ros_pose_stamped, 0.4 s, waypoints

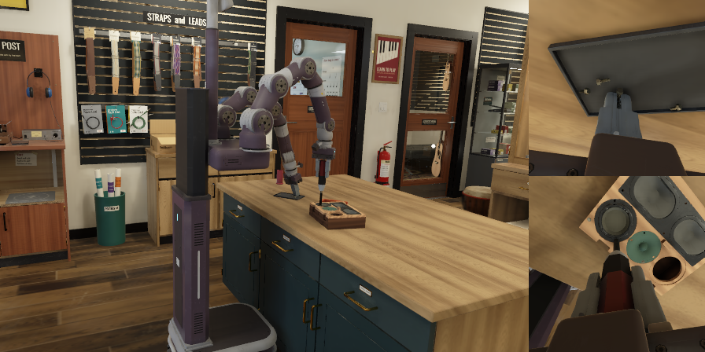R 422 -128 206, 0 0 -100, 66 -75 0, 31. L 526 272 19, 33 9 -94, -24 97 0, 2. Base. Camera -626 -1690 554, 43 88 -19, 90 -43 3
right_pose: {position: {x: 0.4217, y: -0.1275, z: 0.2057}, orientation: {x: -0.935, y: -0.354, z: 0.002, w: 0.002}}
right_gripper: {position: 0.0314}
left_pose: {position: {x: 0.5257, y: 0.2722, z: 0.0191}, orientation: {x: -0.117, y: 0.978, z: 0.023, w: 0.172}}
left_gripper: {position: 0.0023}
base: {forward: 0.0000, left: 0.0000, turn_left: 0.000}

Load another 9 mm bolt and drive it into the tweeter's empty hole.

right_pose: {position: {x: 0.4212, y: -0.1281, z: 0.2026}, orientation: {x: -0.935, y: -0.354, z: 0.001, w: 0.002}}
right_gripper: {position: 0.0000}
left_pose: {position: {x: 0.5260, y: 0.2718, z: 0.0220}, orientation: {x: -0.117, y: 0.978, z: 0.024, w: 0.172}}
left_gripper: {position: 0.0049}
base: {forward: -0.0001, left: 0.0001, turn_left: 0.000}
